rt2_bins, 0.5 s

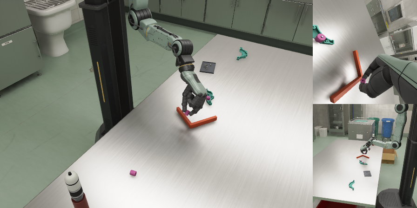R 457 -303 821, -19 -44 -88, 96 -26 -7, 4, tips 20 41 148, 21 73 149, 8 54 76, -14 52 67. Base. Camera 694 -1130 1542, -33 71 -63, 91 41 -1

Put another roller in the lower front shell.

0 137 171 134 187 125 166 255 128 128 128 128 127 128 128 128 128 128 128 128 128 128 128
